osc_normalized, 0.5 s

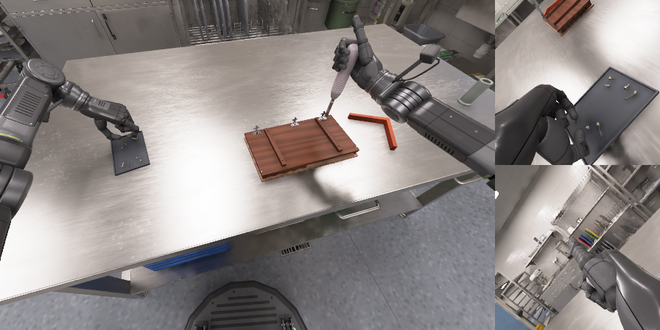R 677 -244 246, 34 94 8, 93 -35 15, 0, tips 66 94 80, 22 39 73, 5 34 69, -11 31 65, -28 41 73. L 616 343 16, -4 0 -100, -10 99 0, 7, tips 18 -31 107, 18 -63 108, 7 -43 74, -10 -41 67, -21 -40 60. Base. Camera 158 -6 490, 58 -4 -82, -6 -100 1

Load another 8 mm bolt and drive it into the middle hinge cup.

[0.002, 0.001, -0.027, 0.000, 0.000, 0.000, 1.00, 0.000, 0.000, 0.000, 0.000, 0.000, 0.000, 0.000, 0.000, 0.000, 0.000, 0.000, 0.000, 0.000, 0.000, 0.000, 0.000, 0.000, 0.000, 0.000, 0.000, 0.000, 0.87, 0.000, 0.000, 0.000, 0.000, 0.000, 0.000, 0.000, 0.000, 0.000, 0.000, 0.000, 0.000, 0.000, 0.000, 0.000, 0.000, 0.000, 0.000]
